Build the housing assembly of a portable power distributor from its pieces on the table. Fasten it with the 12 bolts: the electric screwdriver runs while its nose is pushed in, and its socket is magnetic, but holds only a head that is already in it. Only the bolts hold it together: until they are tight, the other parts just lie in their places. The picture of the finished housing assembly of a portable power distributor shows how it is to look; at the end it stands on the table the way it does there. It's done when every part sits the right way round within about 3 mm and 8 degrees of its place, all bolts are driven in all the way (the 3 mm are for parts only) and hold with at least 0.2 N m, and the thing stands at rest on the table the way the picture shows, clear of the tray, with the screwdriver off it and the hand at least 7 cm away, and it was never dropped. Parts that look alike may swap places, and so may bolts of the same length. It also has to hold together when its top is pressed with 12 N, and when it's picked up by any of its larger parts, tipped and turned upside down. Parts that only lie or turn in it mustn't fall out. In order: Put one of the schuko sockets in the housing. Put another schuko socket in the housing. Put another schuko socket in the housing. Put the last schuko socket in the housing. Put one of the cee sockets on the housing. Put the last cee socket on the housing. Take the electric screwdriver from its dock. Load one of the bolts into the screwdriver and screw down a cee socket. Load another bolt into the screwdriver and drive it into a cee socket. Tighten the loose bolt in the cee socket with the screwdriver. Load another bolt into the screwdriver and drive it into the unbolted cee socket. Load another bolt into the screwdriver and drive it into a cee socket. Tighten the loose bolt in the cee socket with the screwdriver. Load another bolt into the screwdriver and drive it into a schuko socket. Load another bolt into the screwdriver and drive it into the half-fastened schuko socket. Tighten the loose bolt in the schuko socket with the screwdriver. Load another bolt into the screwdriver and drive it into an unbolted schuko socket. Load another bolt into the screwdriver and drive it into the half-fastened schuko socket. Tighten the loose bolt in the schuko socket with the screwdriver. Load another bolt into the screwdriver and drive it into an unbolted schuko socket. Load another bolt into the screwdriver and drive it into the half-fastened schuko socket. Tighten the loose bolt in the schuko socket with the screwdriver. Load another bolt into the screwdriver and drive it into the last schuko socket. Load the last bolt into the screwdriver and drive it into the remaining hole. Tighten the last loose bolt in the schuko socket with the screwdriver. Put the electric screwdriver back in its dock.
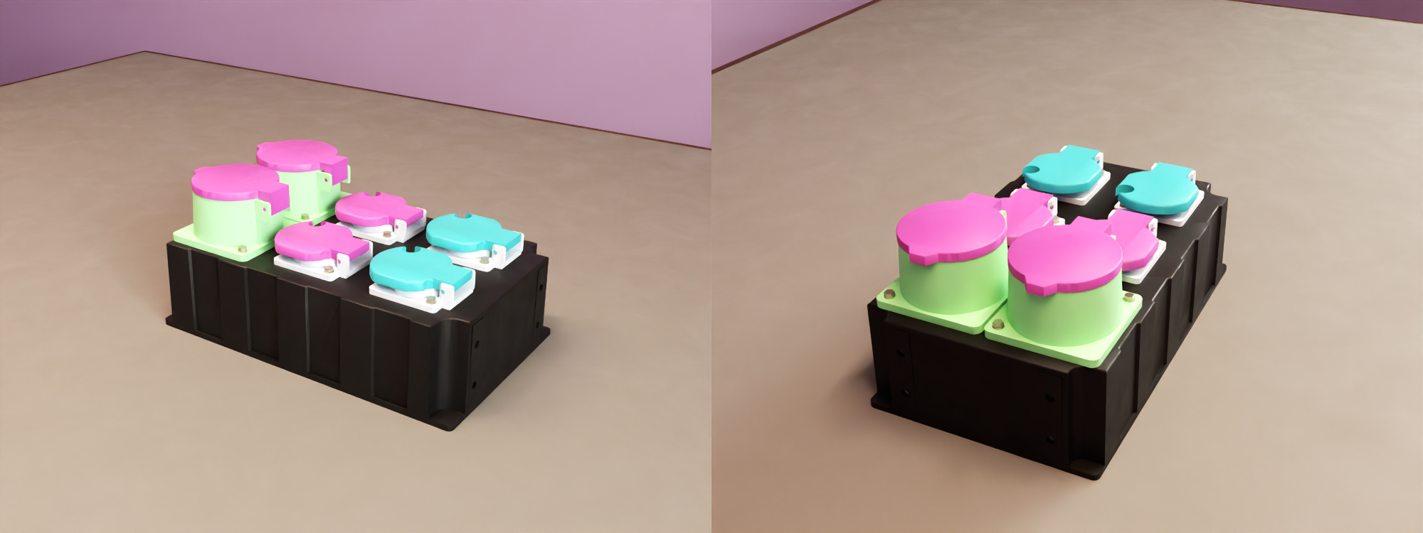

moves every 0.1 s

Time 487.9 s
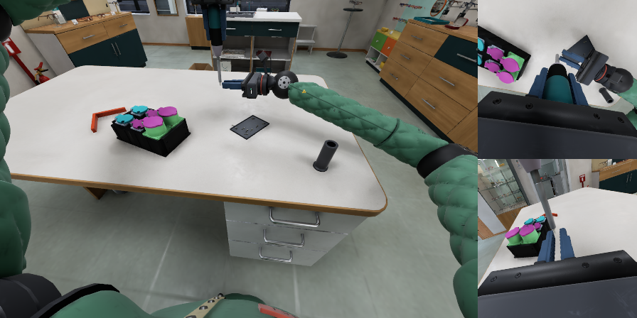C546 R482569410405511528529504596011e636588326 L477535409500600500599500490036e371508347

R515477493486502496500 L471497478e476505487
R511469494480503494500 L466498470
R506461496475505492500e501446509 L462500465
R502457497472506491500 L462502464
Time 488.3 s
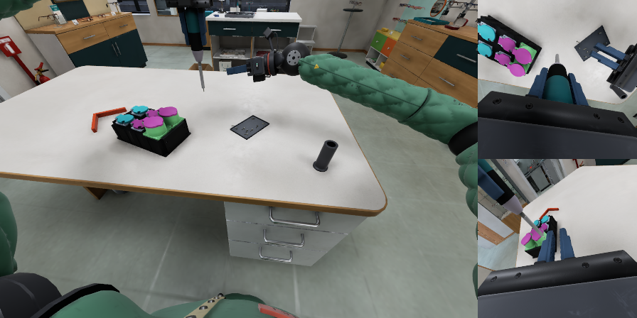C546 R486556409408528527536531588011e642567327 L462536397501600501599500490036e357510339

R502456497472508491500 L462504464
R503456496473510491500 L463504463e466513473
R504457494474511491500 L464502462
R506460491473513490500 L463502461
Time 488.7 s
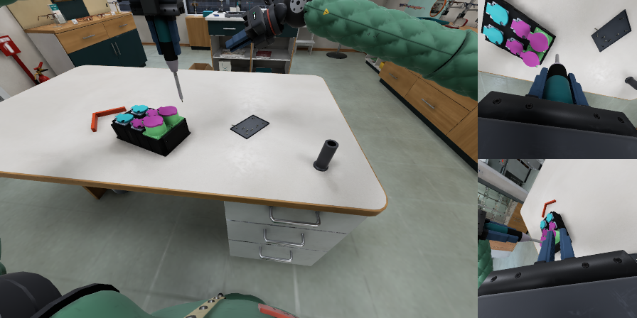C546 R488537407417550525553556564011e639539329 L446537382501600501599499490036e341515326

R509474488474514490500 L463502462
R511493486476515490500 L464503463e470515469
R511516487477516490500 L469504467
R510532490477518489500 L474507472
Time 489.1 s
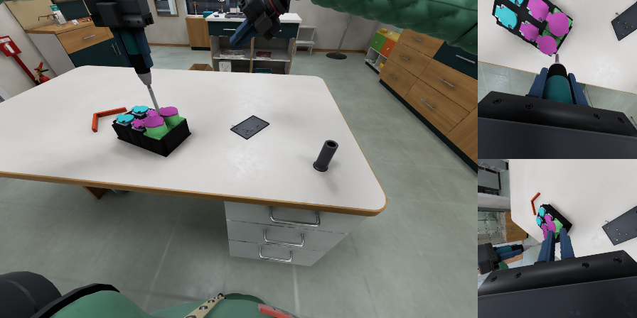C545 R492538402431569521572564527011e638521327 L432541368501600501599499490036e327521312

R507544494478519489500 L483510482
R505547496480519489500 L491512490
R506549497481521489500e481487509 L497510495
R506548497482521488500 L500505497
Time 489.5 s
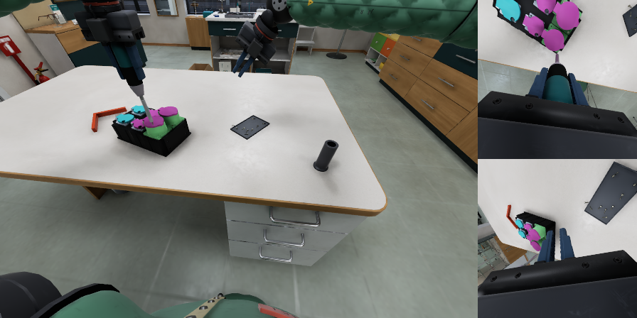C545 R494559401449585516583553486011e633514328 L428546364500600500599500490036e322526306

R506546496483522488500 L501500498
R505546496485523487500
R505548496486524486500e469489515
R504547496488524487500
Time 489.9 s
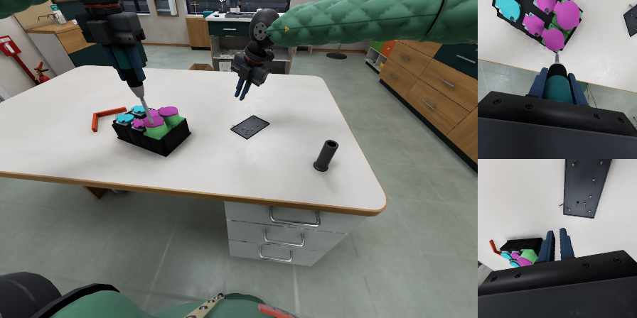C545 R496580400470595509580530447011e623508333 L428547364500600500599500490036e322526305

R505547496489525486500
R506545496491524486500 L501497499
R505543496492523487500
R505539497494521488500
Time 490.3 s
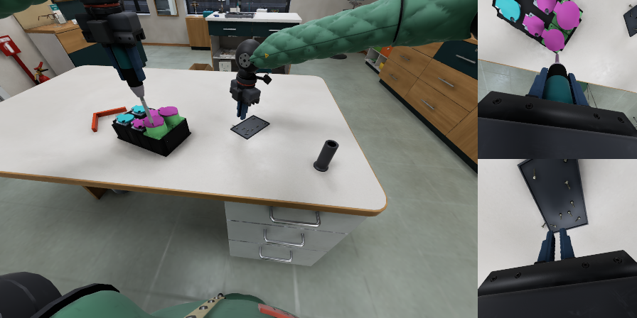C545 R498599399491600503560507420011e611506338 L428546364501600500599500490036e322526305

R504531497496516490500e470503514
R503523498498510493500
R502513499499505497500
R501508499
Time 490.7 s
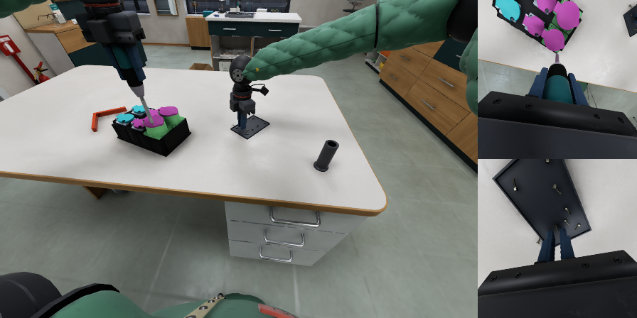C546 R499609398500600500549500413011e603506342 L428546364501600500599499490036e323526305

R501502499
hold
hold
hold
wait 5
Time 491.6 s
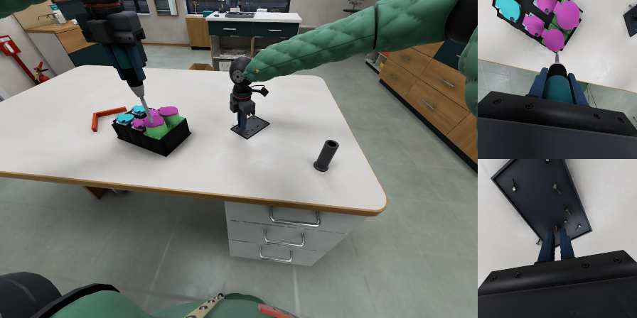C545 R499609398500600500549500413011e603507342 L428546364501600500599500490036e322526305

hold
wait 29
R501499499 L501499499
R501500499 L501507499
R501502499 L500515499e498506500
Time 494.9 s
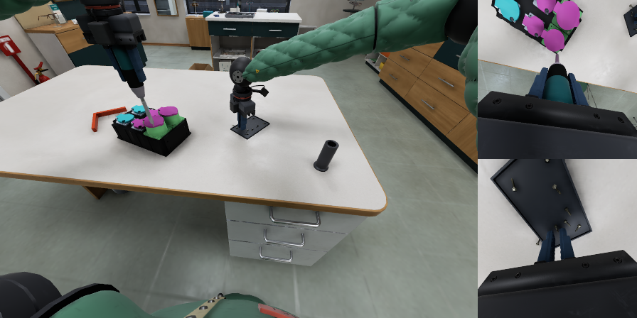C545 R499610398500600500549500413011e603507342 L428548364500600500599500490036e322527305

R501503499 L500518499
R501503499 L501517499
R501503499 L501513499
R500502499 L501508499
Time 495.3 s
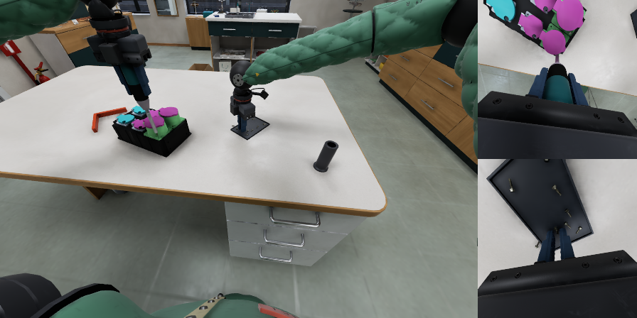C546 R499612398500600500549500413011e603508342 L428557364501600500599500490036e321530304

R500501499 L501505499
L501502499
L501500499
L501499499
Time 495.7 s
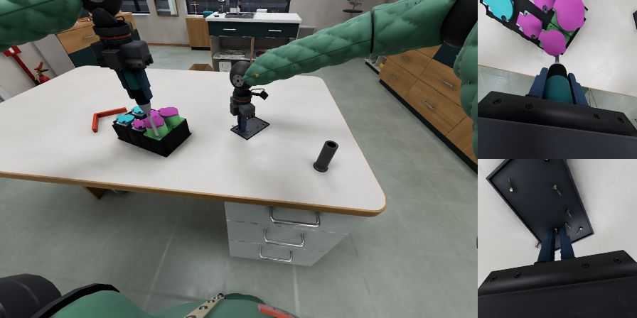C545 R499612399500600500549500413011e602508343 L428559364501600500599499490036e321531304

L501499499
hold
hold
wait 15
L501498499
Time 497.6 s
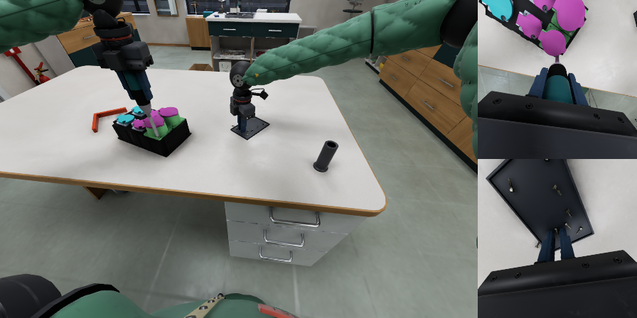C545 R499612399500600500549500413011e602508343 L428560364501600500599499490036e321531304

L501500498
L501501498
L501502498
L501503499
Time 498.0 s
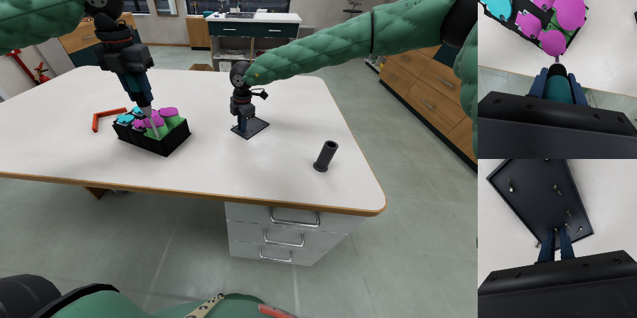C545 R499612399500600500549500413011e602508343 L428561364501600501599499490036e320532304

L501504499
L501505499
hold
L500502500
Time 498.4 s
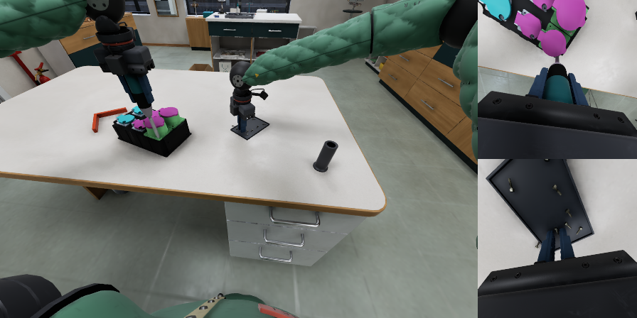C545 R499612399500600500549500413011e602508343 L428562364501600500599500490036e320532305

hold
L500502499
hold
L501502498
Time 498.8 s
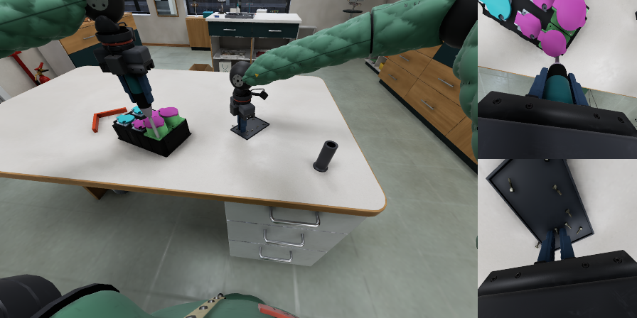C545 R499612399500600500549500413011e602508343 L428562364501600500599499490036e320532304

hold
hold
hold
L501502500
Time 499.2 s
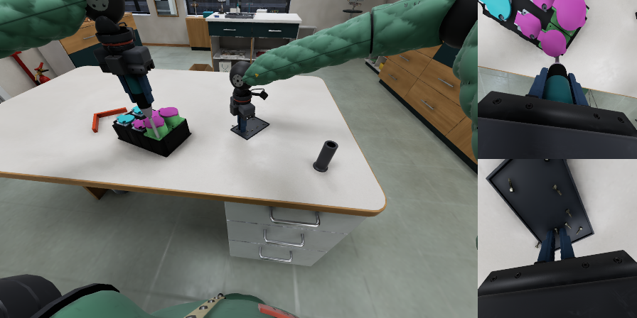C545 R499612399500600500549500413011e602508343 L428562364501600501599499490036e320532304

hold
L501500499
L501499499
L500499499
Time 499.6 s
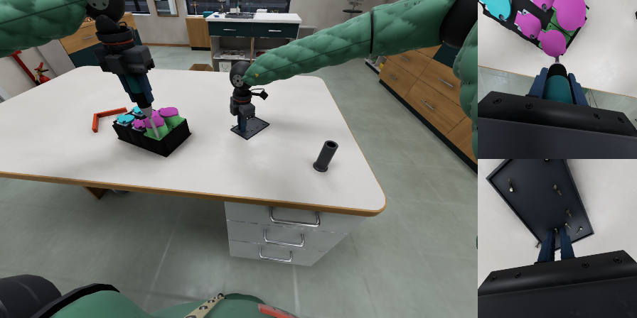C545 R499612399500600500549500413011e602508343 L428561364501600500599499490036e320532305

hold
L501500498
hold
L501500499
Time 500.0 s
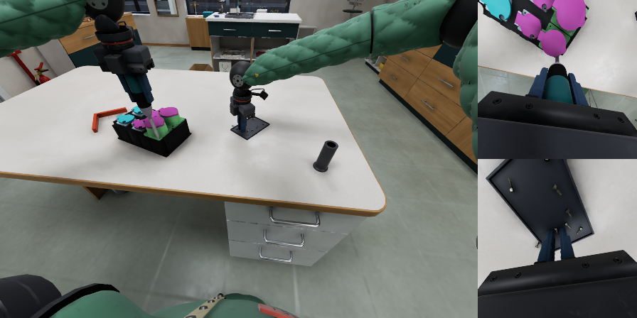C545 R499612399500600500549500413011e602508343 L428561364501600501599499490036e320532304

hold
hold
hold
hold
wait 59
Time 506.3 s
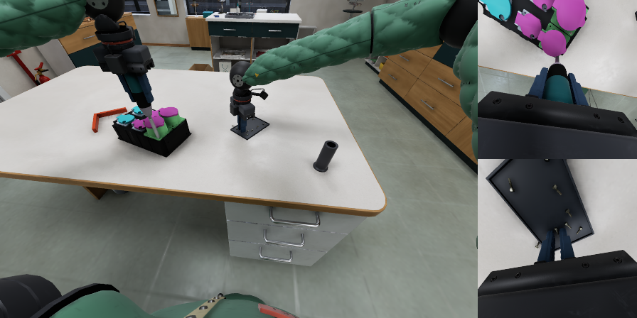C545 R499612399500600500549500413011e602508343 L428561364501600500599499490036e320532304

hold
R501500499500500500496
hold
hold
R501500499500501500504
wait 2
R501500498500500500504
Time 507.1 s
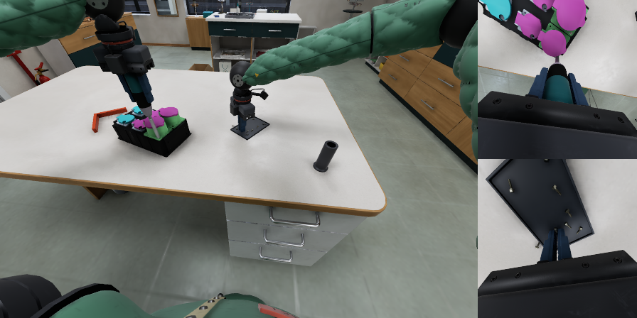C545 R499612399500600500548500412005e602508343 L428561364501600500599499490036e320532305

R500500498501500500504
hold
R501500499500500500504
hold
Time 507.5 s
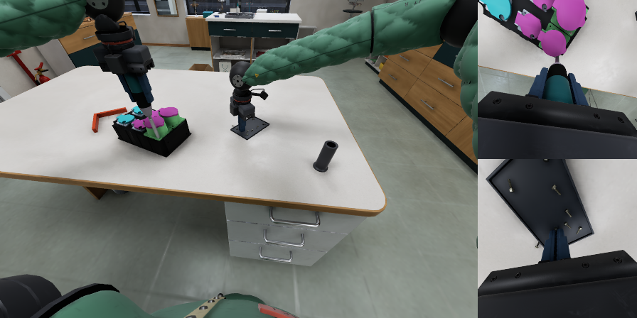C545 R499612399500600501548500412002e602508343 L428561364501600500599499490036e320532305

hold
hold
R500494498501498501500 L501490499
R499485496501495503500 L501477499e504491503
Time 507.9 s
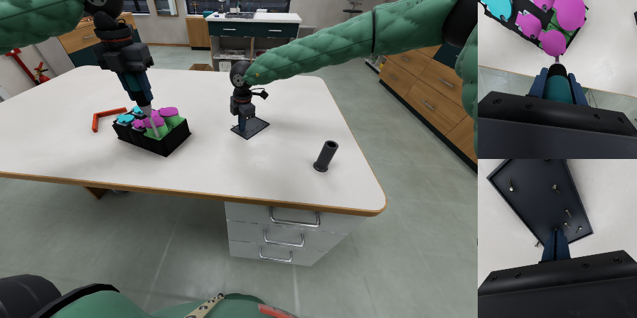C546 R499611398499600501550501414002e603508342 L428559364501600500599499490036e321532304

R498480491502490506500 L502464500
R497480485504486508500 L504456500
R495484479506482510500 L511459506
R494489476506480512500 L517467513
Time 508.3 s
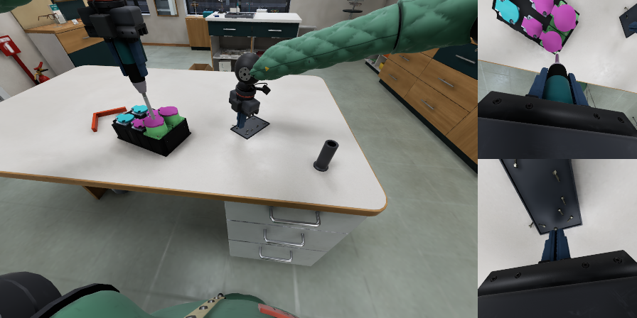C545 R497603392486599506567514427002e612507339 L431543366501600501599499490036e324525308

R493492475507479512500e527515492 L525476522e524481528
R493493474508479512500 L531484528
R493492473510479511500 L535488530
R493492474511479511500 L537489530
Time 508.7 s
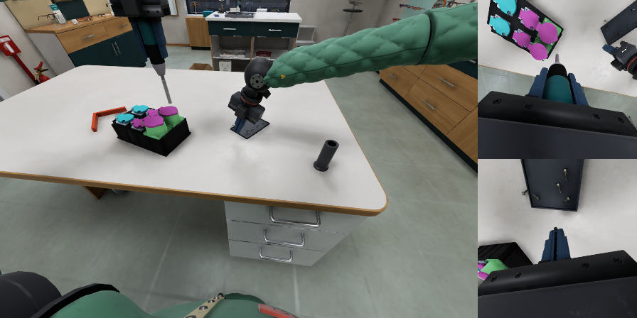C545 R494601382470595510581531450002e624512333 L442537376500600500599500490036e335517320

R493489476512480511500 L538489530
R494488478512481511500 L537490530e536487532
R494484484513481510500 L537490531
R494480492514481510500e518516493 L537489531
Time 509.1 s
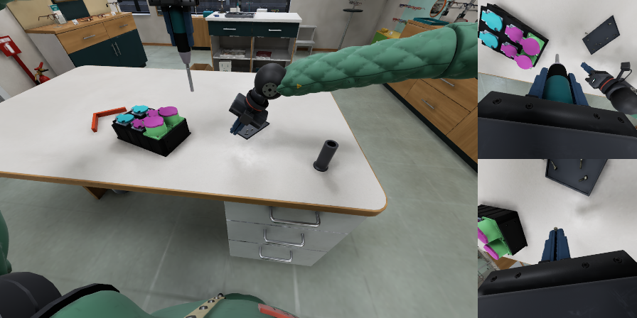C546 R490596374452587516585550482002e634518329 L457534390500600500599500490036e349511333

R494476499515482510500 L536490532
R494473504516483510500 L536489532
R494472507517484509500 L535490529
R495472509518484509500 L532491526
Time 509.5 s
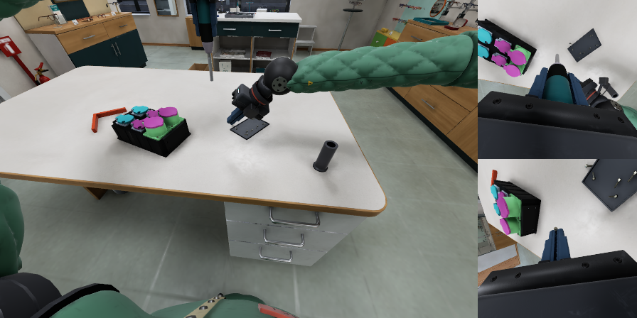C546 R487585376435573520576561521002e640523325 L474530405500600500599500490036e365507343

R497476513518485509500 L524495520e531497517
R498481517519485509500 L517498514
R499486521520487508500e508530500 L509500507
R499488524521488508500 L505502503
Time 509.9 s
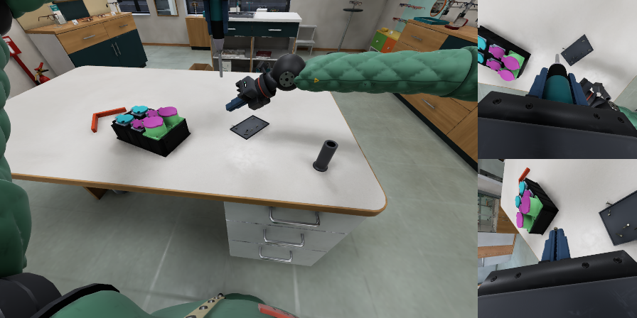C546 R486578384423559524561559553002e644532323 L480531411500600500599500490036e374505348

R499490526521488508500
R500492526522489508500 L500499499
R501491526522490508500
R501490526523491508500
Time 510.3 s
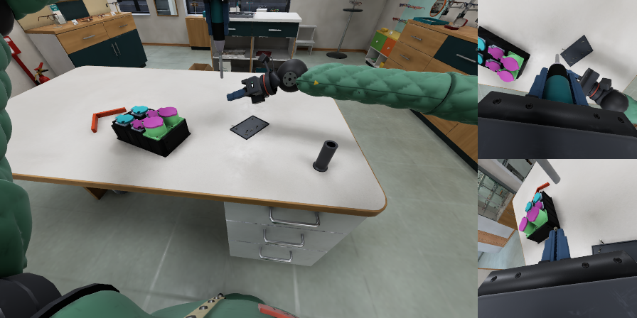C546 R486574396413541526544544578002e647548324 L480531411500600500599500490036e374506348

R501490525523492508500
R501490524523493507500
R498491523523494507500
R494492520523495507500
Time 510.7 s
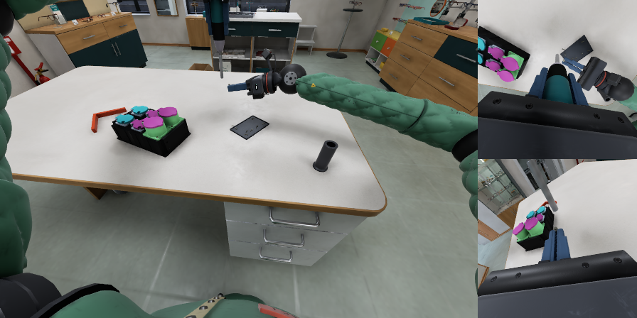C546 R486571406407523528532518593002e644569324 L480531411500600500599500490036e374506348

R489495515520497507500
R485497511516498505500
R485498506510499503500
R489498502505500502500
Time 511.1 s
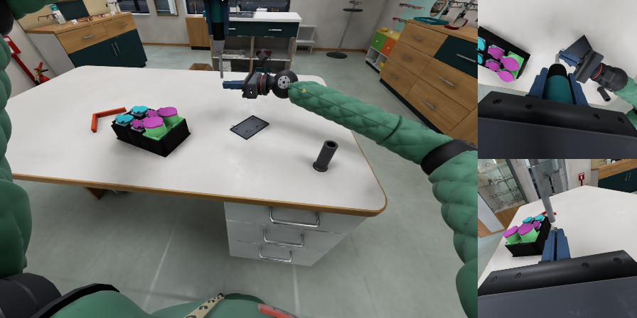C546 R481570411405512529529501596002e637585327 L480531411500600500599500490036e374506348

R494498499
hold
R500498499
R500498499
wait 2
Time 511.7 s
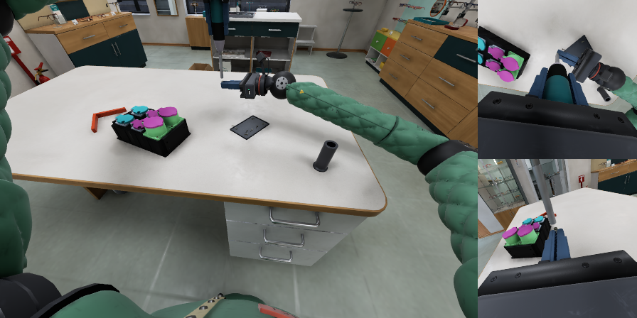C546 R480570411405511529529501596002e636586327 L480531411500600500599500490036e374506348

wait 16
L500498499
L500500499
L501502499
L501502499
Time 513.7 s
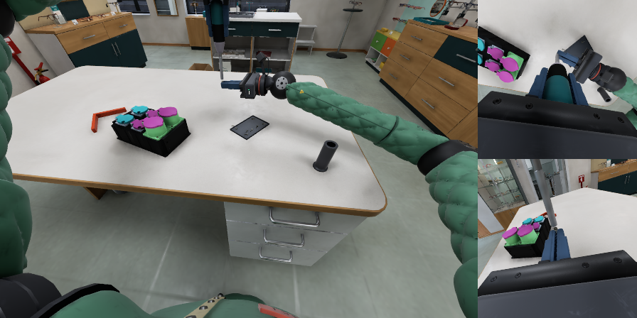C546 R480570411405511529529501596002e636586327 L480533411500600500599500490036e374506348

L501501499
L500500499
L500501499
L500502499
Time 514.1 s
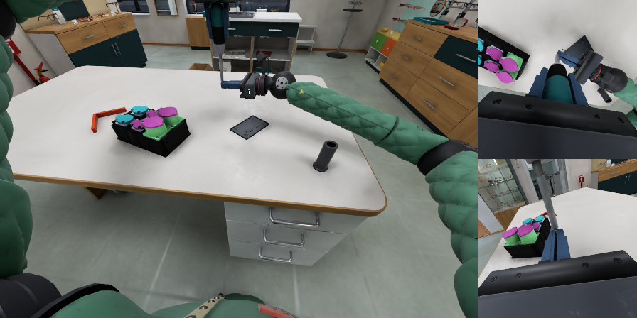C546 R480570411405511529529501596002e636586327 L480534411500600500599500490036e374507348

L501502499
L501503498
L501504498
hold
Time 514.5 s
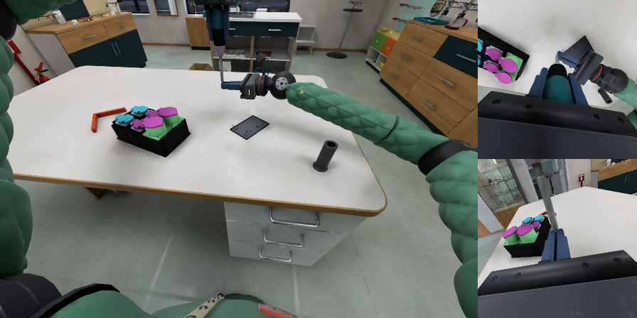C546 R480570411405511529529501596002e636586327 L480535411500600501599500490036e373508348

R500495498501500501500 L501502499
hold
hold
L500501499
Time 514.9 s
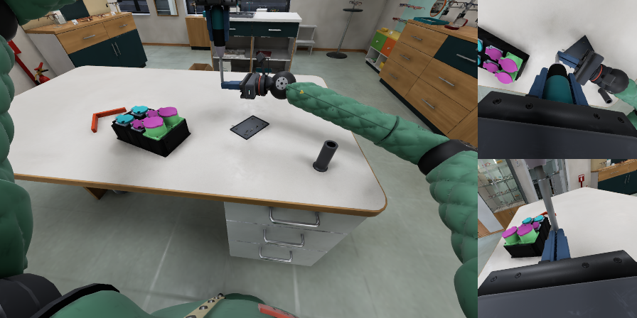C546 R480570411405511529529500596002e636586327 L480535411500600500599500490036e374508349

hold
L500498499
R500497499 L501497499
L501498499
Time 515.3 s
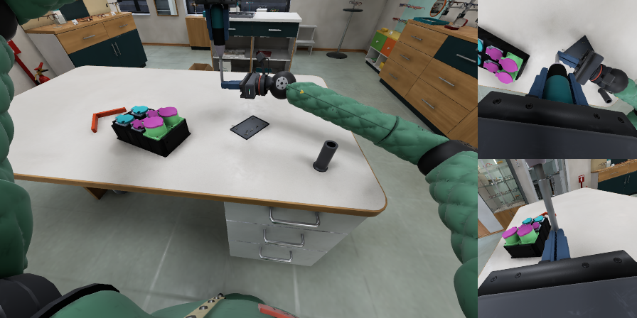C546 R480570411405511529529500596002e636586327 L480535411500600500599500490036e374508349

R500498498500500500504
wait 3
R500497499
hold
hold
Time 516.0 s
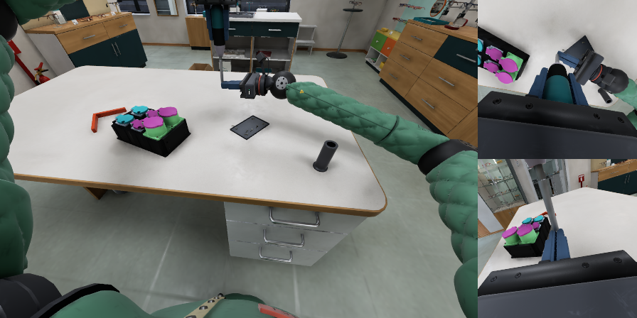C546 R480570411405511529529500596001e636586327 L480535411500600500599500490036e374508349

hold
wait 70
R500498498501500501514
R500498498501500501508
R500498498500500500500
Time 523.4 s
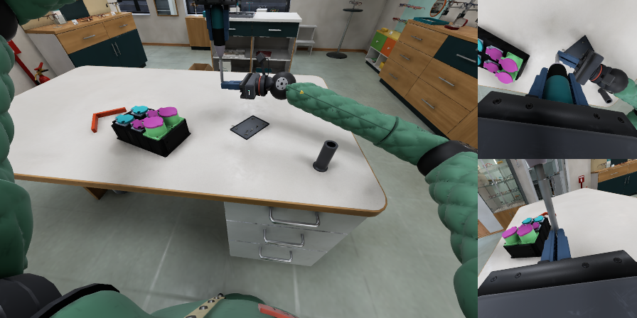C546 R480570411405511529529500596003e636586327 L480535411500600500599500490036e374508349

R500498499
R504498496498500500500 L495496497
R512499491495500499500 L484495495
R515500485491501496500 L473495490e481505490
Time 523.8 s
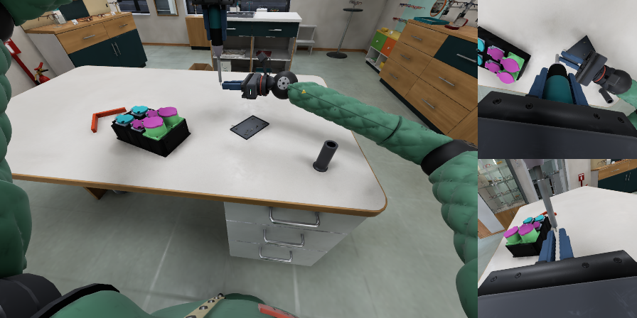C546 R481570410405512529529502596009e638584326 L478535411500600500599500490036e371508347

R513502478486502494500e519463494 L464497484
R509504472482503492500 L459500480
R506506469480504491500 L457502478
R503508468478505490500 L457504477
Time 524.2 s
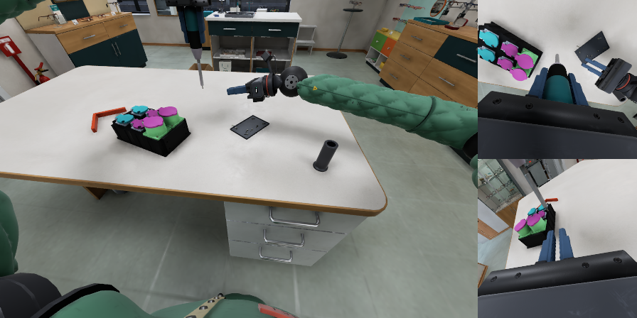C546 R486572399408529528535523591009e647562323 L460535403501600501599499490036e356511338

R502509468478507489500 L457503477e467512476
R503509467478508489500 L456503476
R505509466479509489500 L457502475
R507511469479510489500 L458502476
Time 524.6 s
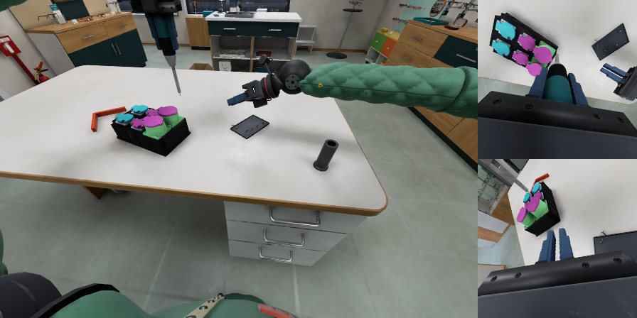C546 R488576386417550525549543576009e649541321 L442537394501600501599499490036e340516326

R509513473479511489500 L458503477e471514472
R512517480480512489500 L462505479
R517521485482513489500 L467506481
R520524490482514489500e495486502 L476508485
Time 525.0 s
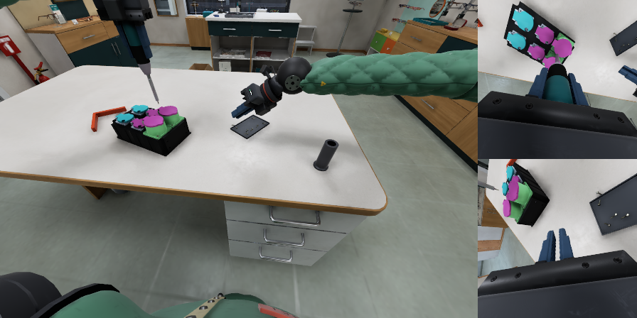C545 R493583377431569522568552551009e648531321 L426540385501600501599499490036e328522314

R522526493482514489500 L485511490
R521523499484514488500 L494511495
R519519506485515488500 L499508497
R516514514485517487500e480484513 L501503498
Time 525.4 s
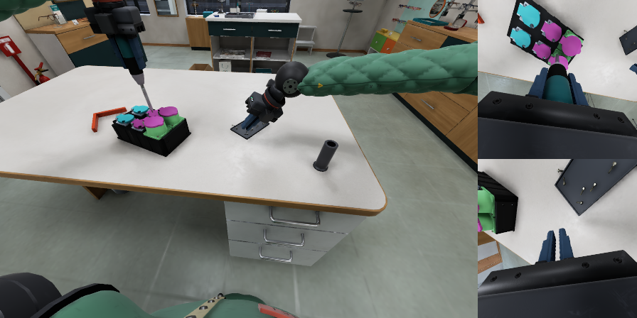C545 R501594377448584516585549521009e646526322 L421546383500600500599500490036e324526310

R514510520487517487500
R513508525488517487500 L500497499
R513506527489518487500
R514506529490518487500e468485519
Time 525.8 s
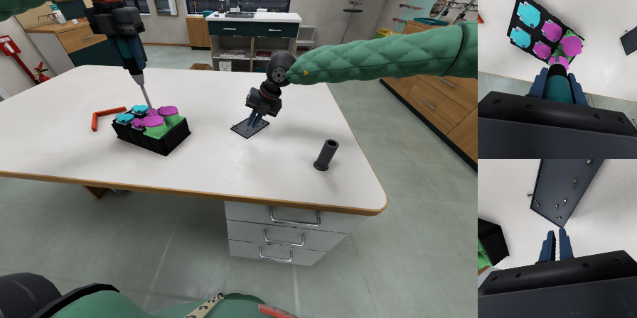C545 R507598387468594510594533490009e636518327 L421546383501600500599500490036e324526309

R514505529491519486500
R513506526492519486500
R511510521493518486500
R509513516495516488500
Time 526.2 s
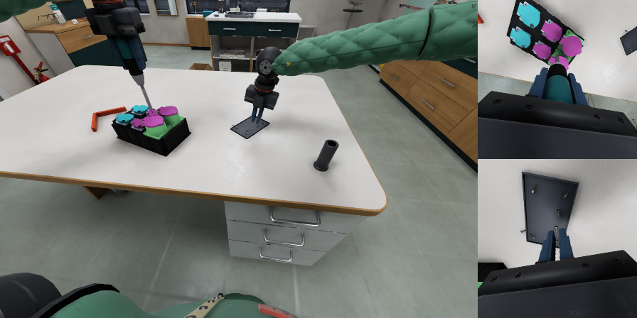C545 R513602399489599503591511461009e623511334 L421546383500600500599500490036e325526309

R506515509497512491500
R504514503498508494500
R502511500499504496500
R501506499500502498500
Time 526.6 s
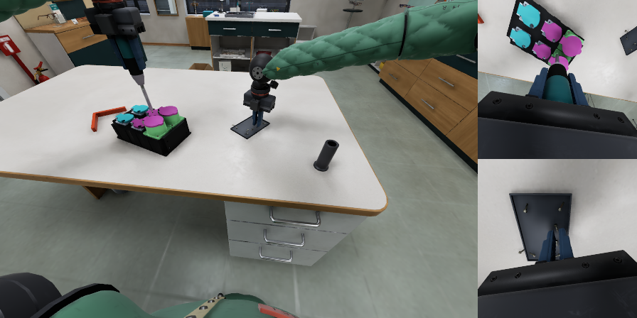C546 R514608401500600500586500449009e616511337 L421546382500600500599500490036e325526309

hold
hold
hold
hold
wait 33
